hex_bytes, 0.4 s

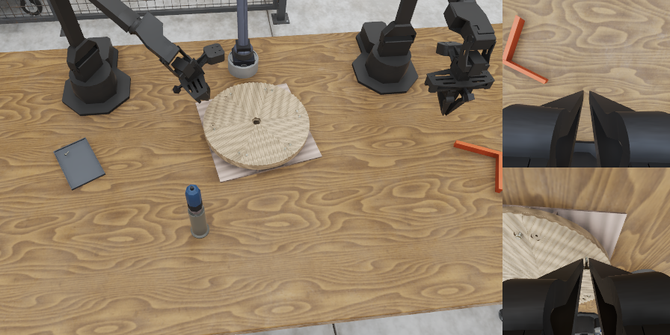R -108 892 824, 38 91 17, -42 1 91, 6. L 505 787 692, 2 100 -10, -99 1 -10, 6. Camera 1744, 2 84 55, 100 -2 0

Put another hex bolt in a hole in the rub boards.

5E28BB9987E36547B2FFF800800800800800800E78
